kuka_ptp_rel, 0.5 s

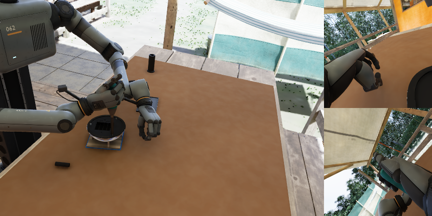R joints 44 55 -56 94 -129 -31 -71, 578 9 1041, -4 95 31, 98 -3 20, 0, tips 70 94 79, 24 39 85, 6 32 77, -12 28 71. L joints 40 36 -51 86 36 -27 40, 693 25 811, 21 -43 -88, -87 34 -37, 1, tips 17 -34 108, 25 -59 109, 6 -44 75, -13 -40 67. Torso joints 585. Base. Camera 1068 -659 1478, -36 76 -55, 87 48 10

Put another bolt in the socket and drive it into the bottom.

R: PTP_REL {A1 0.32, A2 -0.66, A3 -0.21, A4 -0.76, A5 -0.25, A6 -0.04, A7 0.11}
L: GRIP(1.0)
